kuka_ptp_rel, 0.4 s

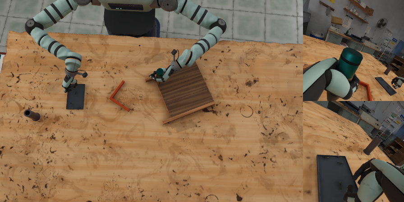R joints 83 74 -56 113 86 -111 145, 619 -275 36, 15 15 -98, 68 -74 -1, 6, tips 14 26 90, 15 53 91, 5 37 62. L joints 47 77 -14 117 -82 39 -134, 560 162 165, -10 -94 -34, -100 9 3, 0, tips 12 -40 98, 16 -45 104, 4 -31 94. Torso joints 81. Base. Camera 1035 175 1466, -25 -1 -97, -5 100 1

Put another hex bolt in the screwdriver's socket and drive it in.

R: PTP_REL {A1 -0.02, A2 0.04, A3 0.01, A4 0.05, A5 0.00, A6 0.02, A7 0.01}
R: GRIP(6.2)
L: PTP_REL {A1 0.48, A2 0.41, A3 -0.36, A4 0.19, A5 -0.71, A6 0.04, A7 0.13}
L: GRIP(1.5)
L: SET_thumb({thumb_x 0.8, thumb_y 6.5, thumb_z 2.7})
L: SET_index({index_x 0.9, index_y -1.9, index_z 1.1})
L: SET_middle({middle_x 0.4, middle_y -3.6, middle_z 3.9})
